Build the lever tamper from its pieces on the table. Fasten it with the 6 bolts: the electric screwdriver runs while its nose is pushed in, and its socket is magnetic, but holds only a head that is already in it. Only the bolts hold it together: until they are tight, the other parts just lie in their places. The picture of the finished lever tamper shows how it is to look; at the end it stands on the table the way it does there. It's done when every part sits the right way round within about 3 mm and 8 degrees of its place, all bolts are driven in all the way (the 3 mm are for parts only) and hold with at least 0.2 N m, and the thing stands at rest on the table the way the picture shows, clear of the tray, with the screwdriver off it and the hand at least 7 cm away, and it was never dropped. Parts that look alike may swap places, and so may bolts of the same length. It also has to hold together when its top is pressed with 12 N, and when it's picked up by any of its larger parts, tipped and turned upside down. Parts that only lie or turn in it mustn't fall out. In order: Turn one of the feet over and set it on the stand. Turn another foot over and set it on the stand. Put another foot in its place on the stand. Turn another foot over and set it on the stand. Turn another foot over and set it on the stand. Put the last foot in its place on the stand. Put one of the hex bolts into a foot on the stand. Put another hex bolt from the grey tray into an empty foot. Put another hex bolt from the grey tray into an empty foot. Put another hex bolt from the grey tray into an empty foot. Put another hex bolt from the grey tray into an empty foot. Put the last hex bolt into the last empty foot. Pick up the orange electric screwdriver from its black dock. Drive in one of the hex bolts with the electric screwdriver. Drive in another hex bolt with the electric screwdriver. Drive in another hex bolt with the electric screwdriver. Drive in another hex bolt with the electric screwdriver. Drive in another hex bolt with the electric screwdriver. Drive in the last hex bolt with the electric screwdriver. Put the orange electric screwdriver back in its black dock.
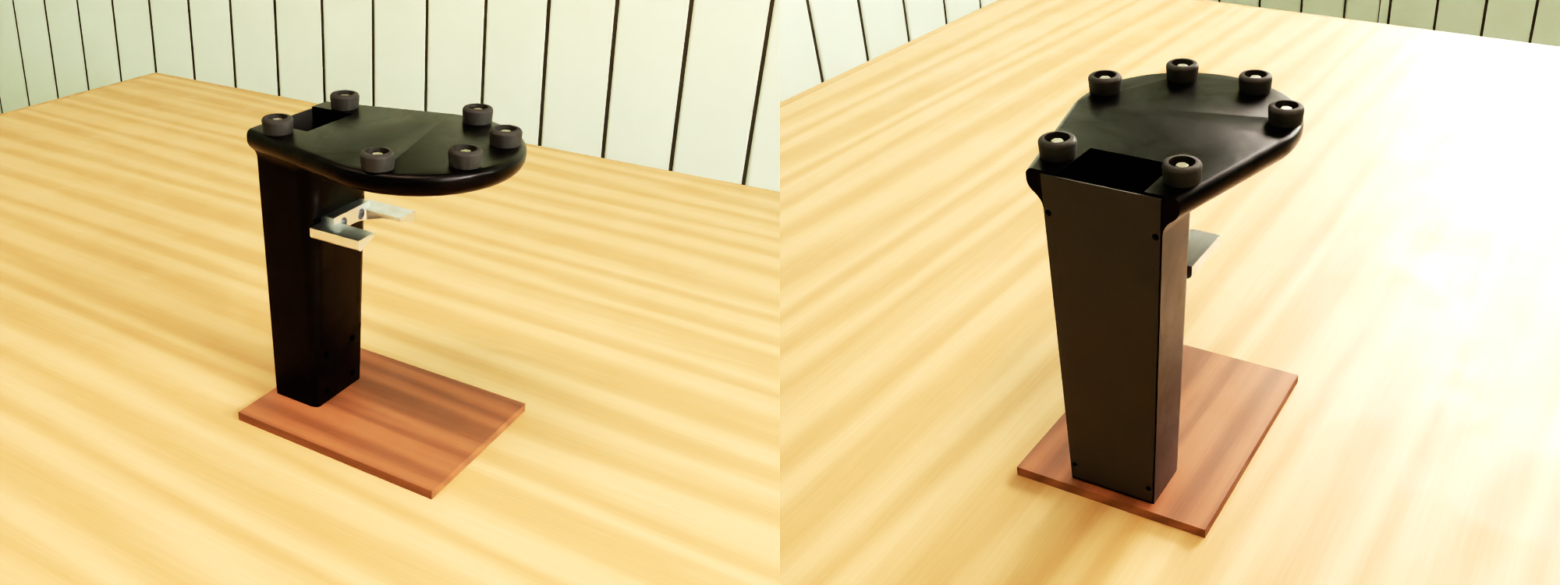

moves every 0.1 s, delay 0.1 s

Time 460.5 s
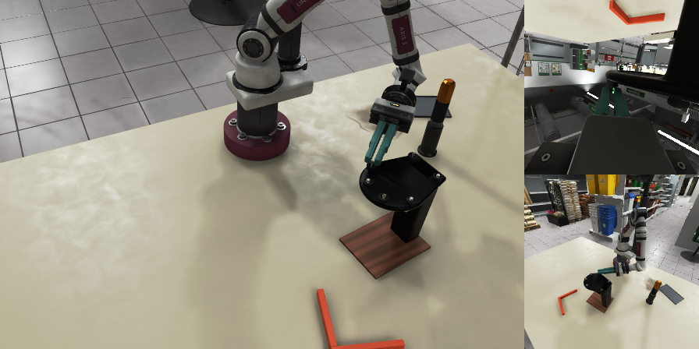C544 R554665434458517411591500458006

R500502500
hold
hold
hold
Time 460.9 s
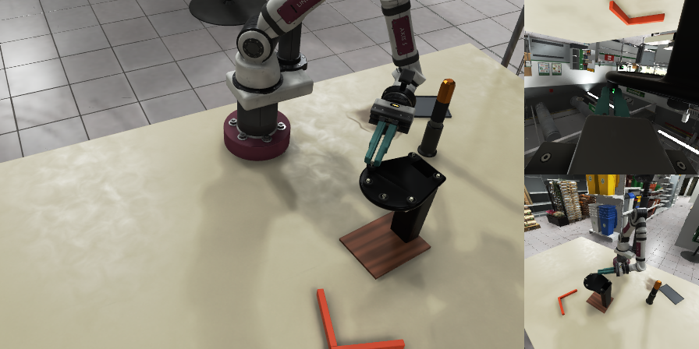C544 R554665434458517411591500458006

hold
hold
hold
hold
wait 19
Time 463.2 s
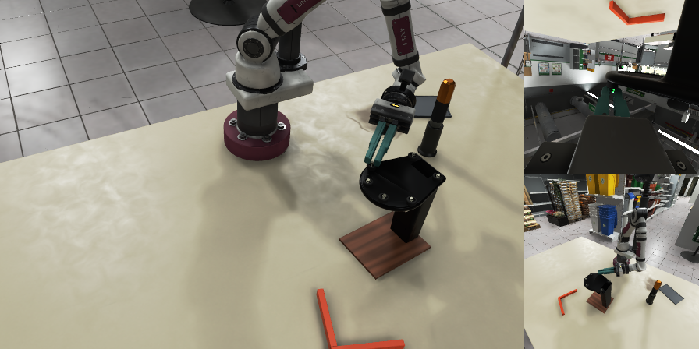C544 R554665434458517411591500458006

hold
hold
hold
hold
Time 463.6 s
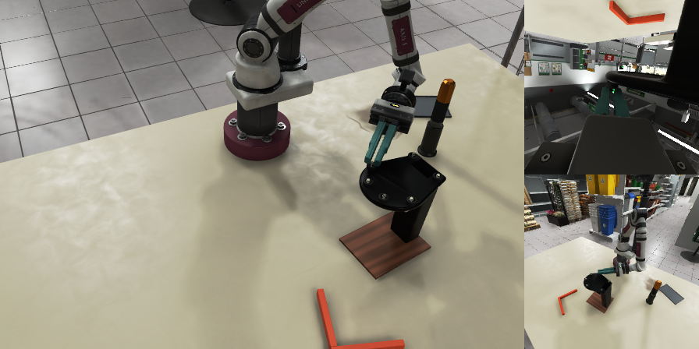C544 R554665434458517411591500458006

hold
hold
hold
hold
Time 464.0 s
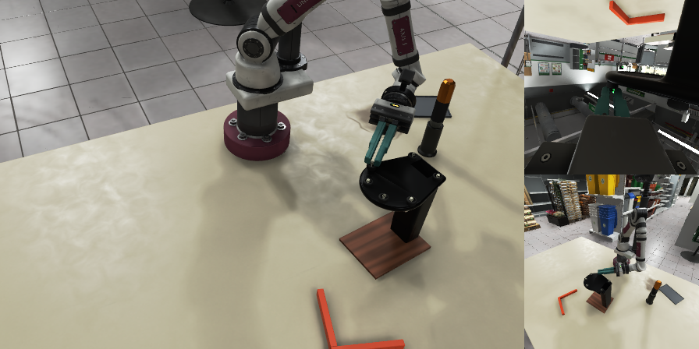C544 R554665434458517411591500458006

hold
hold
hold
hold
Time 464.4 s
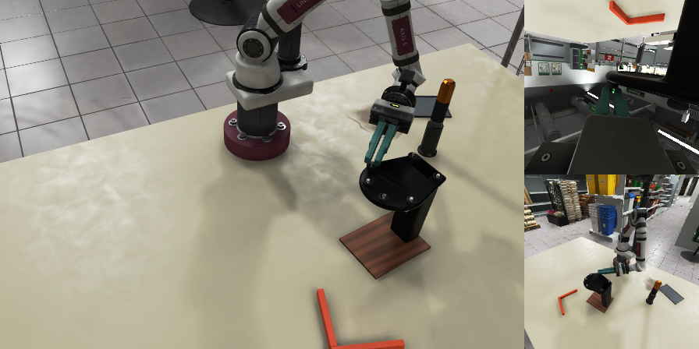C544 R554665434458517411591500458006

hold
hold
hold
hold
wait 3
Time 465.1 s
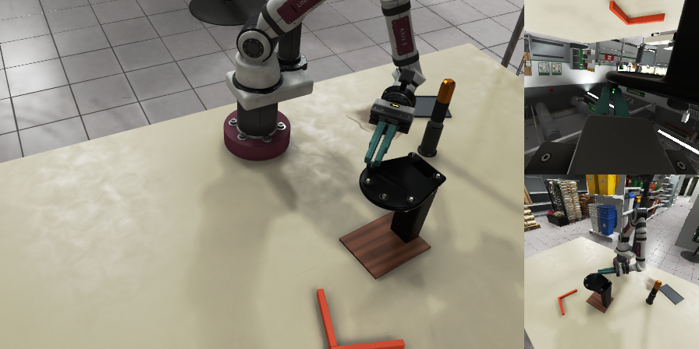C544 R554665434458517411591500458006

hold
hold
hold
hold
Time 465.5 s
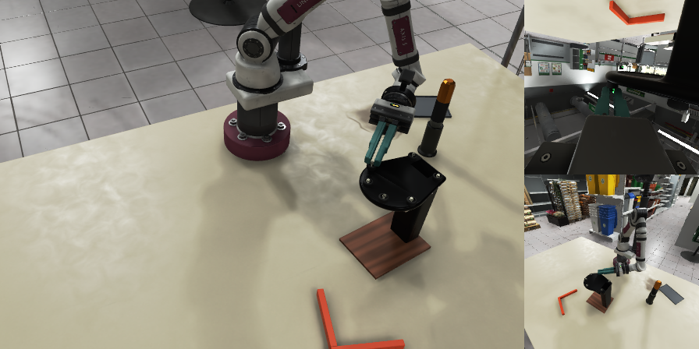C544 R554665434458517411591500458006

hold
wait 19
R500501499500500500506
hold
hold
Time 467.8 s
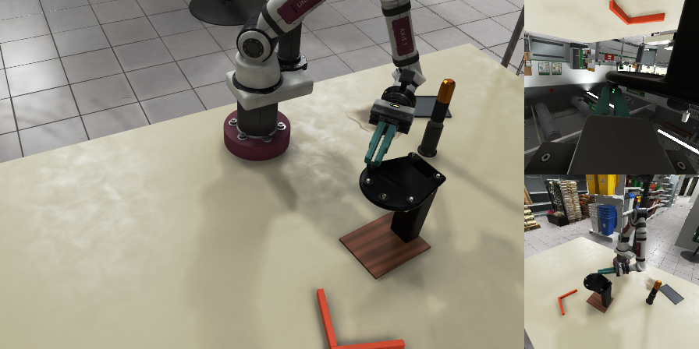C544 R554665434458517411591500458012

hold
hold
hold
R500498501
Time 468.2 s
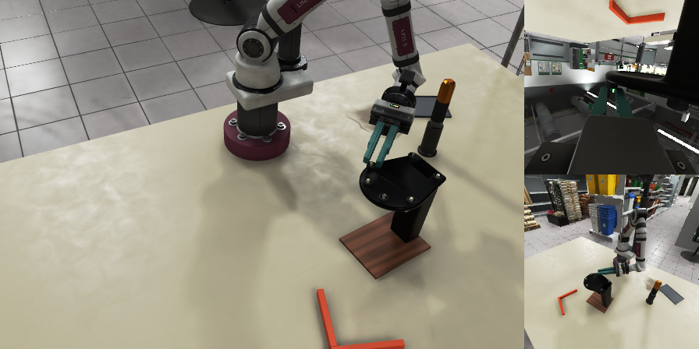C544 R554665433458517411591500458012

R500493501
R502489503503501498504
R506488506508502496500
R512489512513504493513
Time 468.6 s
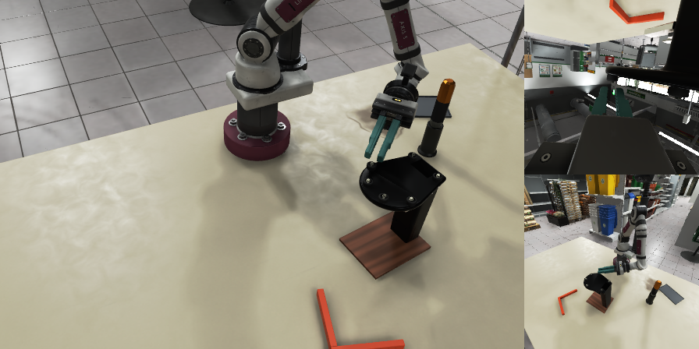C544 R555661435458523412590500456012

R516491518517506491500
R520494523521507488509
R522499526523507486500
R523503527523507485510
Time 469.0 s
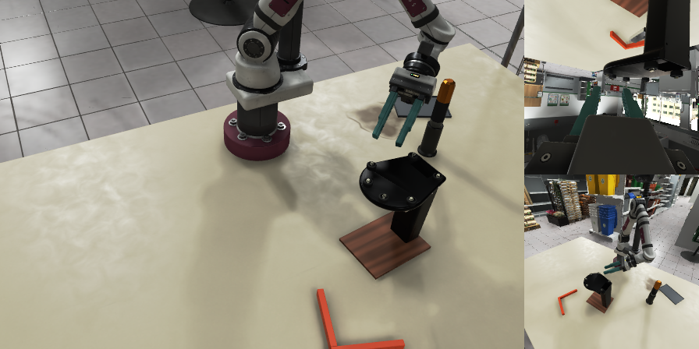C544 R563659445457554428585500448034

R523507528523508484500
R523511530523508484509
R523514532523507483500
R522516532523507482503
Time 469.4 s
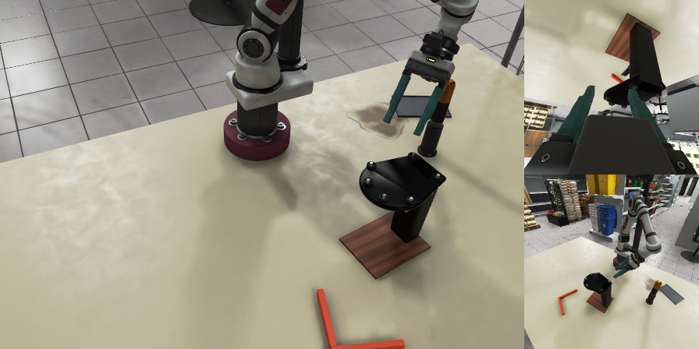C544 R572662456464580452580500440053

R522517532522508482500
R523518532522508481500
R523518532521508480500
R523517533520508479500
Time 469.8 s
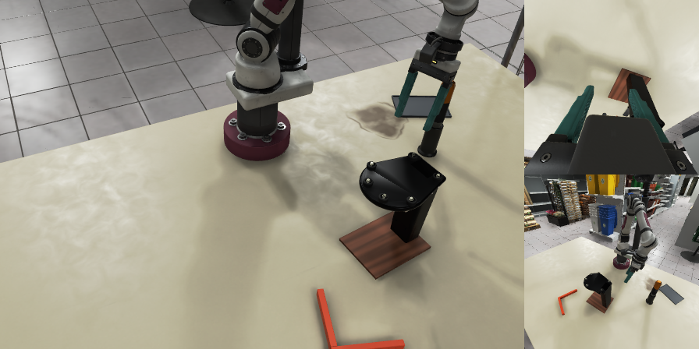C544 R583670472488599488572500431056

R523516535520508479500
R522515535520507479500
R521513535519507478500
R519510531517507480500
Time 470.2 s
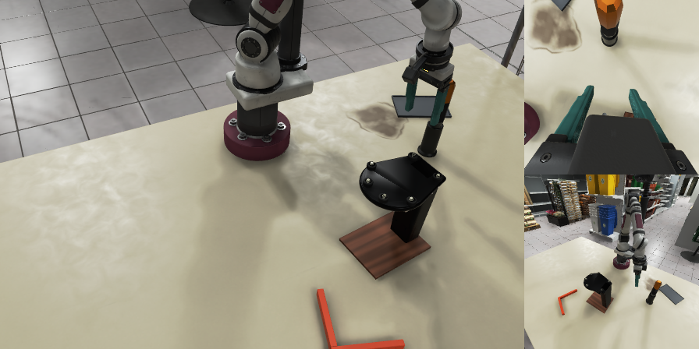C544 R593677487519597516564500424056

R515507526514506483500
R511504519511505486500
R507502513507504490500
R503501507504502495500
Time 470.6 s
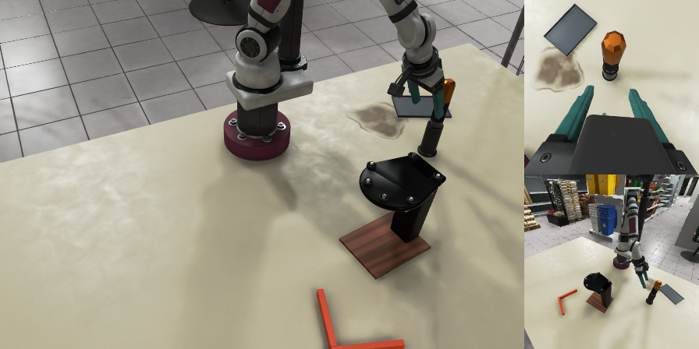C544 R598678495538588528559500419056

R501501503
hold
R500500500501500500500
hold
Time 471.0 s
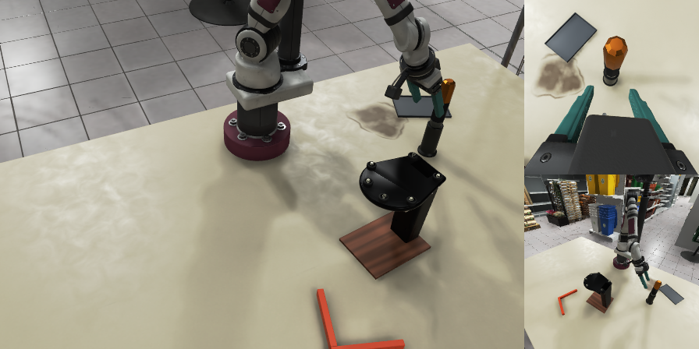C544 R598679496540587529558500419056

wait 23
R500500500500500500503
R502501502500502500500
R504502504500505500496
R507504506500508500500
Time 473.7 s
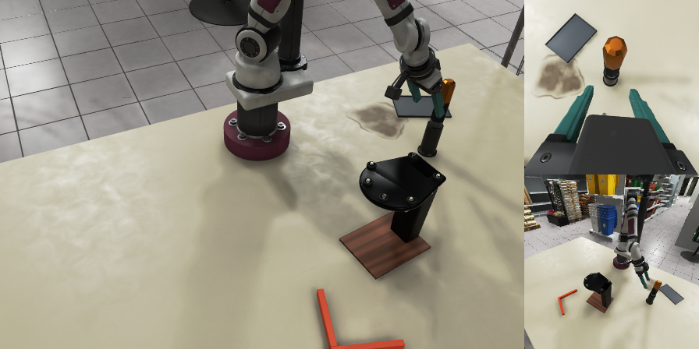C544 R599679497541586529556501417059

R510506509500512500490
R512508510500515500500
R514508510500517499500
R513506510500515499500
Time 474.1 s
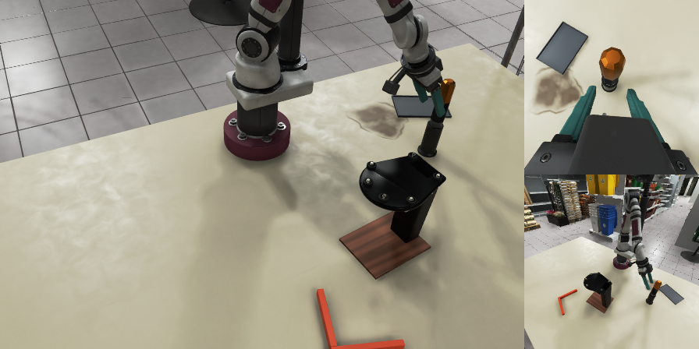C544 R603682501546586521540501408049

R511505508500511500496
R509503505500507500500
R507502503500503500500
R505502502500501500500
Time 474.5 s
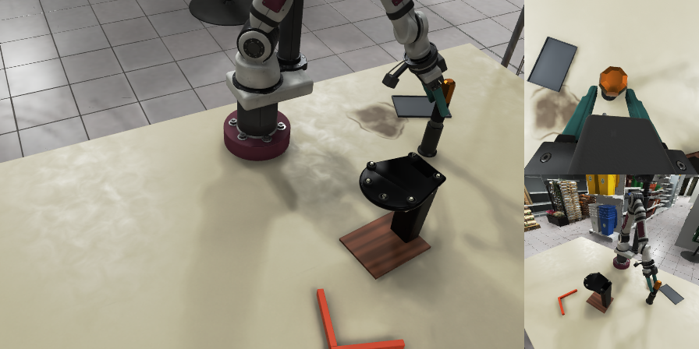C544 R608684504549586513525501403045

R505502501500500500497
R505502501500500500507
R505502501
R504501501
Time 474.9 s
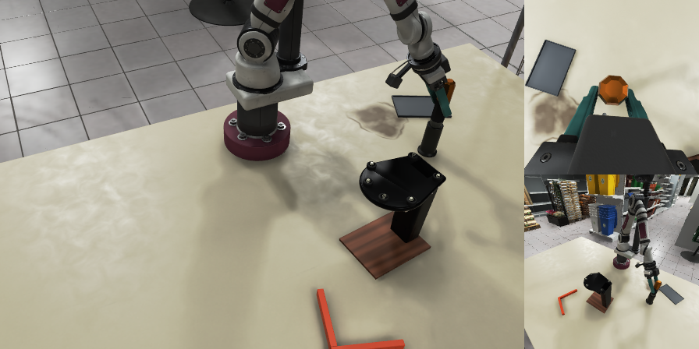C544 R610685504548587513525501403042

hold
hold
R500500500500500499460
R500500500500500500460
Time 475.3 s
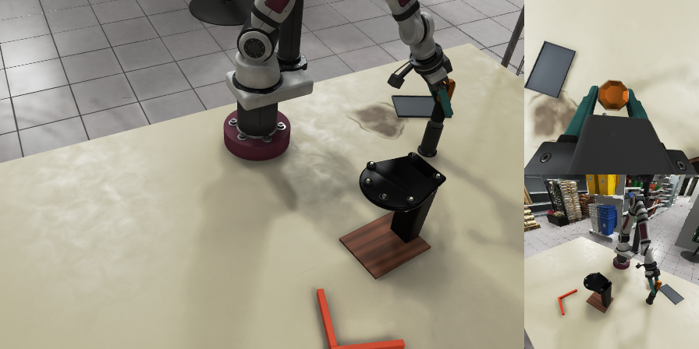C544 R611685505549586513525501403042

R500500500500500500460
R500500500500500500470
hold
hold
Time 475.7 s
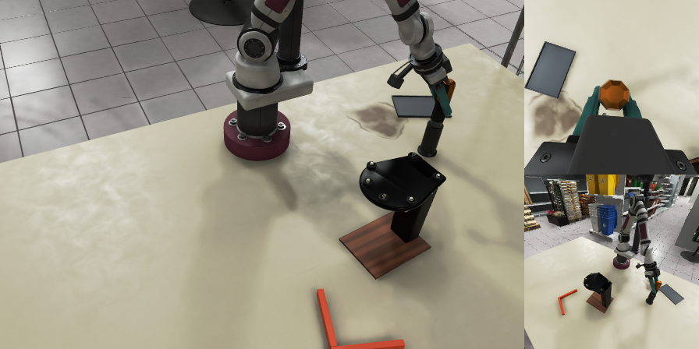C544 R611685505549586513525501403030

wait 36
R500497500
R500493500
R500489500
R500487500
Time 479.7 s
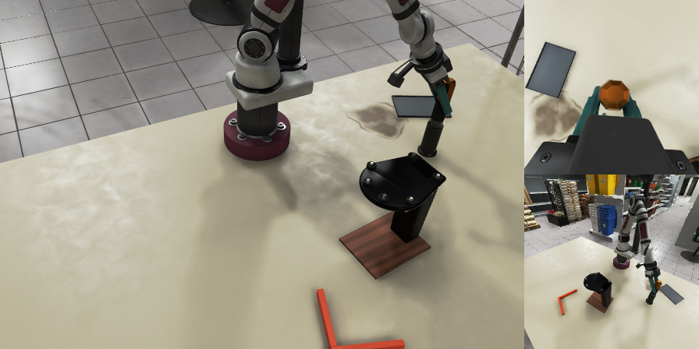C544 R611683505548587513525501403030

R500486500
R500484500
R500478499
R499472499
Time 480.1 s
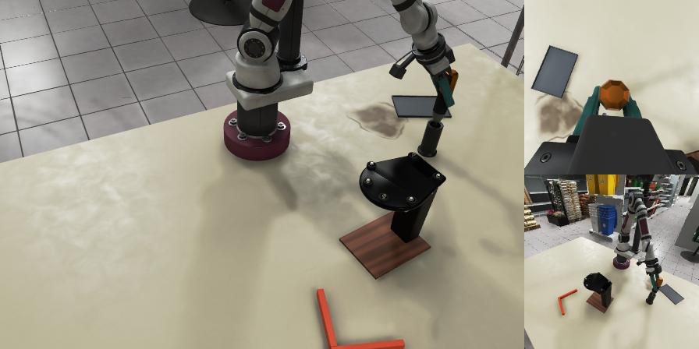C544 R610677505548587513525501403030

R500469499
R501469500
R501469498500502499500
R499470495500504499500
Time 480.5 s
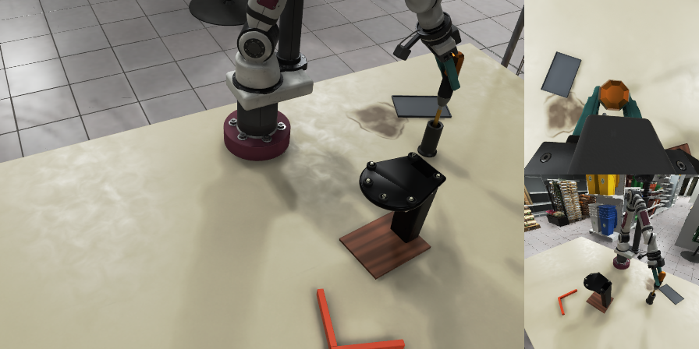C544 R610664504548587513525501403030

R496475488500508500500
R494482480500514500500
R493486476500517500500
R492488475500518500500
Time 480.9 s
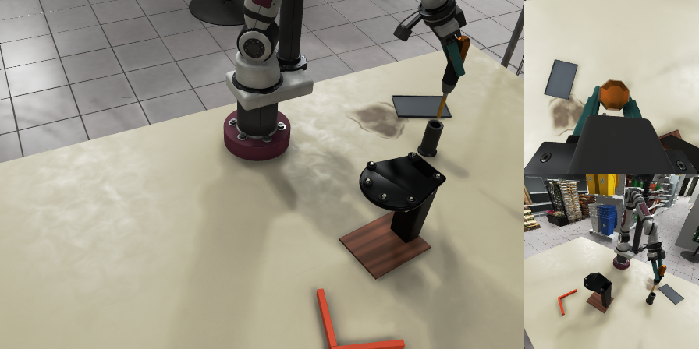C544 R608654498550586505509501400030

R492488475499518500500
R491487475499518500500
R491487476500519500500
R490487476500519500500
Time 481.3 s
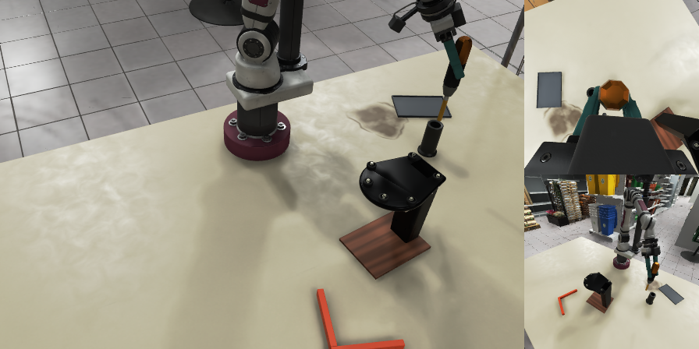C544 R605649487550586492483501402030

R490486477499518500500
R490486478499518500500
R490486478500519500500
R490486477500519500500
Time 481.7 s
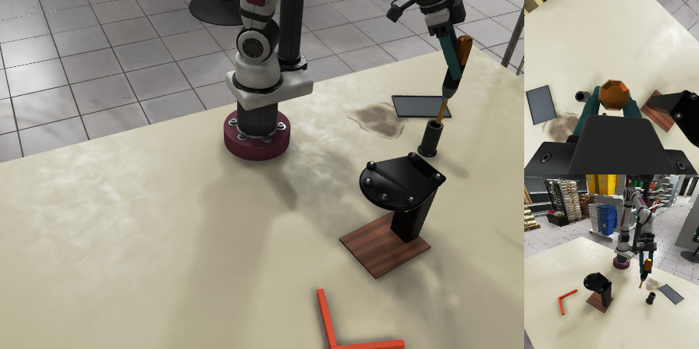C544 R600643477546586478456501410030

R489487478500518500500
R488487478500518500500
R488487478499518500500
R488488478499518500500
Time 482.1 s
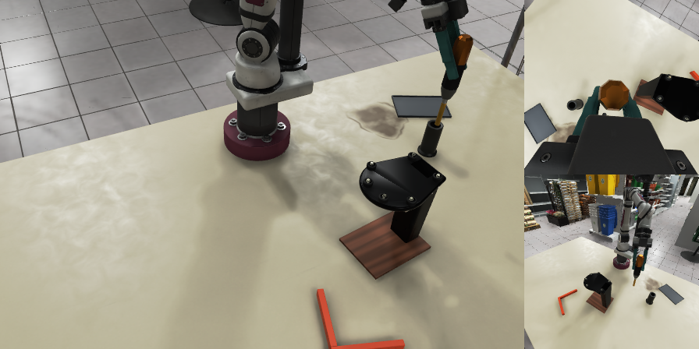C544 R596638468538587468434501425030

R488489479500518500500
R487490480500518500500
R486490480499518500500
R486490480499519500500
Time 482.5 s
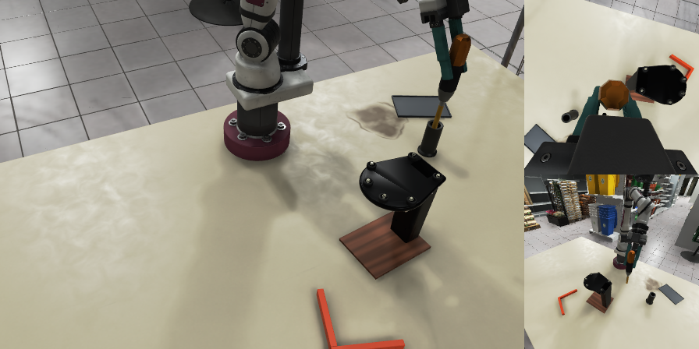C544 R590633458528586458416501445030

R486492480500519500500
R486493481500518500500
R485494481499518500500
R485496482499518501500
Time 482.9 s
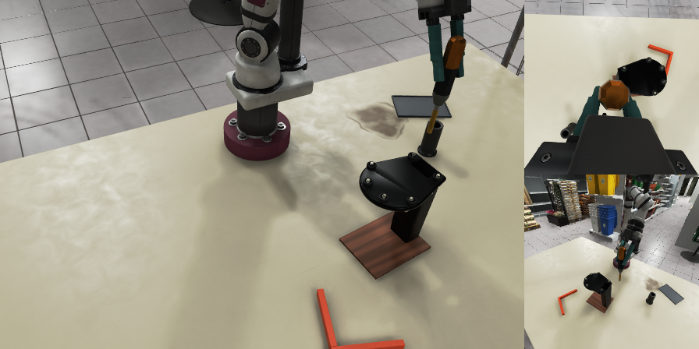C544 R584630450516586452404501470030

R485498482500517501500
R485499482500517500500
R487499485499514500500
R490499490499510500500
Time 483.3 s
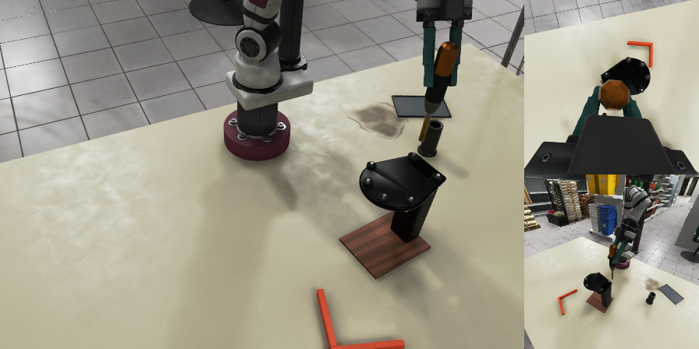C544 R578629442503587450400501496030

R494500495500505500500
hold
hold
hold
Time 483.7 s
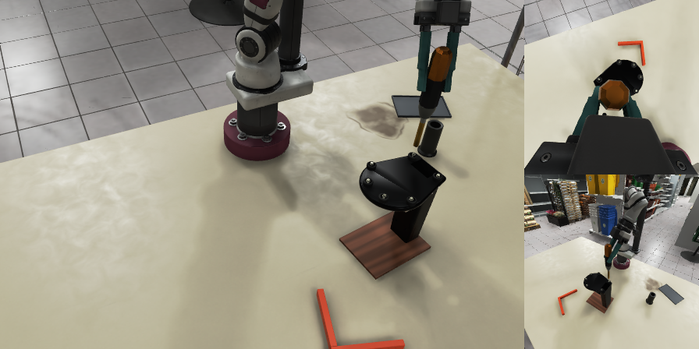C544 R575629440500586450400501502030

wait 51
R502501502498501502500
R505504505497501503500
R506506506496500504500
R506507506496499504500
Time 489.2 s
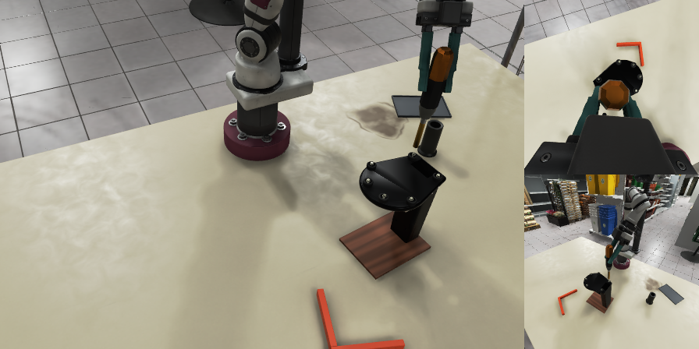C544 R577630441497585447400498503030

R504507504497500503500
R502505501499500501500
R500503500
hold
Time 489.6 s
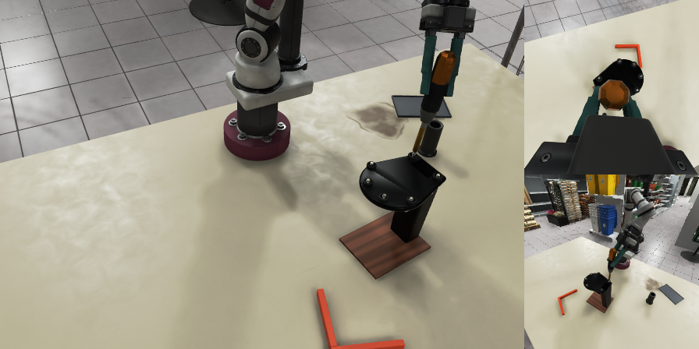C544 R578633442494583444400494503030

R500500499
R500500499
R500501500
hold
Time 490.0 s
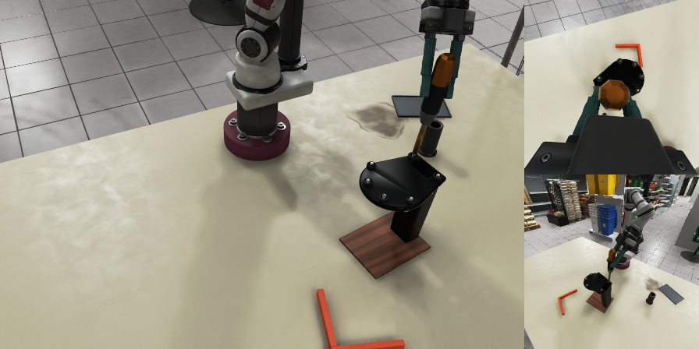C544 R578634442494583444400495503030

hold
R500500500
hold
hold
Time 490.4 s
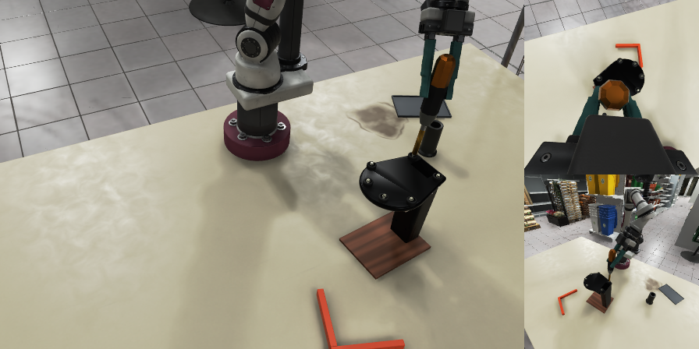C544 R578634442494583444400494503030

R500501500
hold
hold
hold
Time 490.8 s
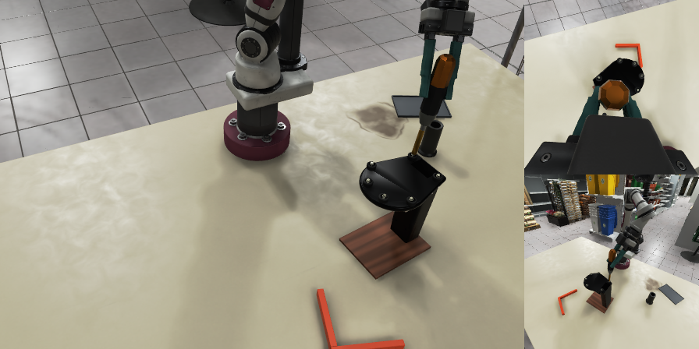C544 R578634442494583444400494503030

hold
hold
hold
hold
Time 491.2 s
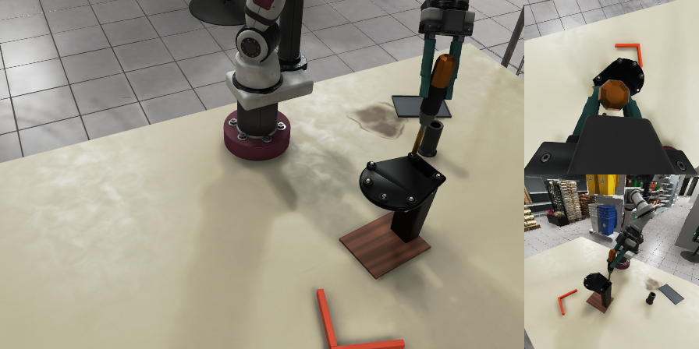C544 R578634442494583444400494503030

hold
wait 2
R500500500499502500500
R500500501499504500500
R500500500499506499500
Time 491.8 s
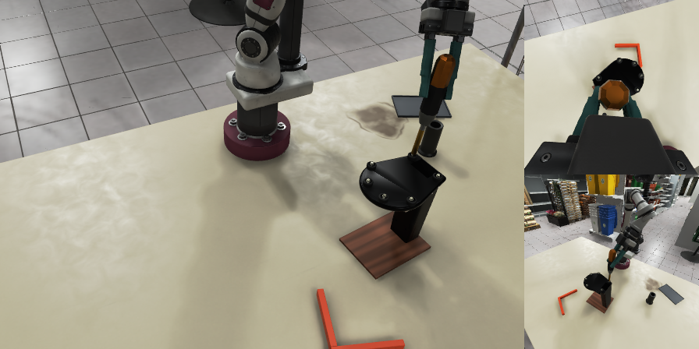C544 R578634442492582444400494505030

R500500500500507499500
R500500499499509499500
R500500500499510499500
R499499500499510499500
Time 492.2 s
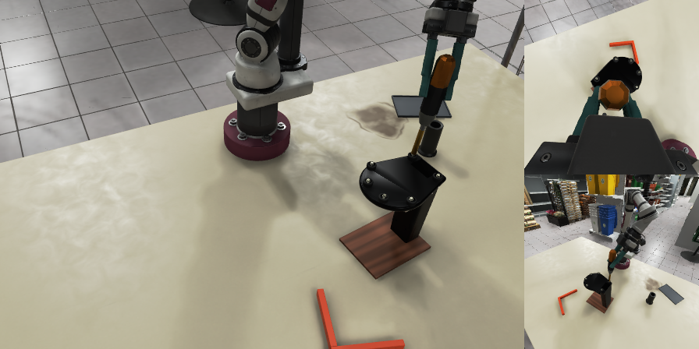C544 R578635442486582445402495517030

R499499501499509499500
R500499501499509499500
R500499500499510499500
R500499500499509499500
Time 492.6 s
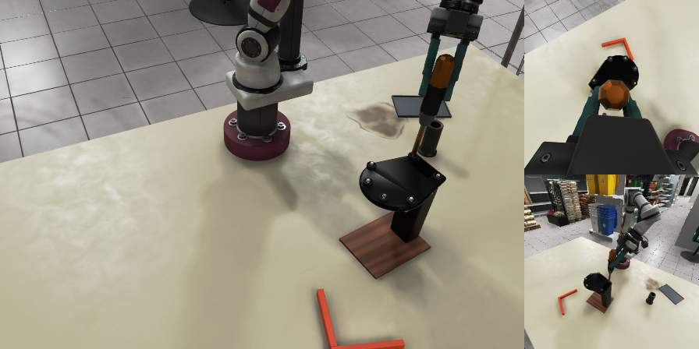C544 R578635443479582446405496531030

R500500500499508499500
R500500500499506500500
R499499500500505500500
R499499500500503500500
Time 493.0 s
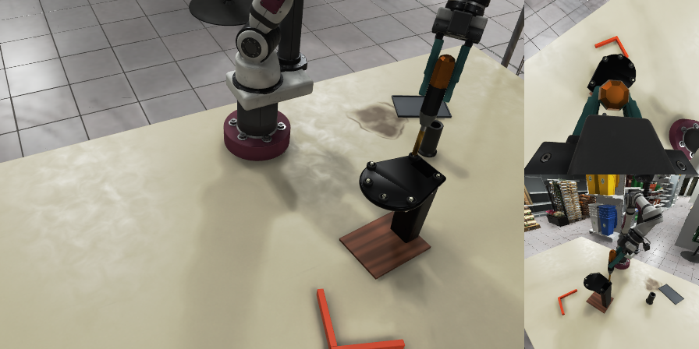C544 R577635443474582448409497542030

R500499500
hold
hold
hold
hold
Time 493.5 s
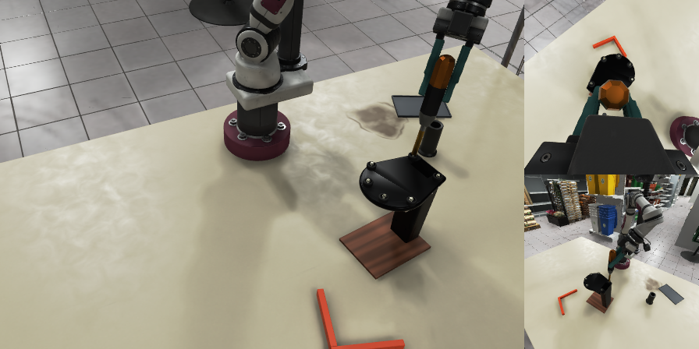C544 R577635443473582449410497543030

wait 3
R498500499501500499500
R497500497502500498500
R496500496503500497500
R495501496503500497500
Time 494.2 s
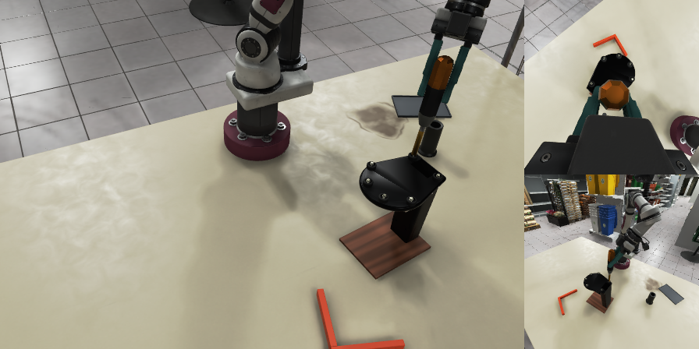C544 R576635441476584451410499543030

R495501497502500497500
R496501497502500498500
R497501498
R498502499501500500500
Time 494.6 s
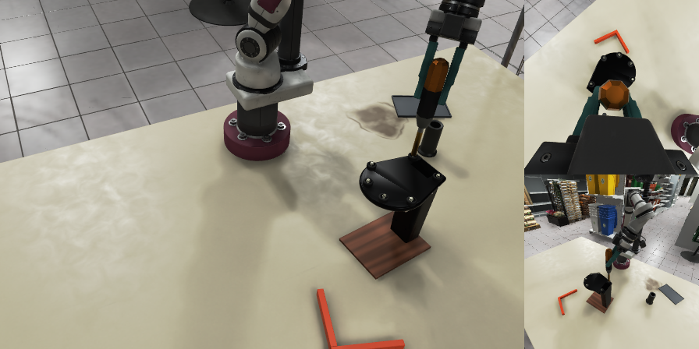C544 R575635440479586454410501543030

R500503500
R500503500
R500503500
R499504500
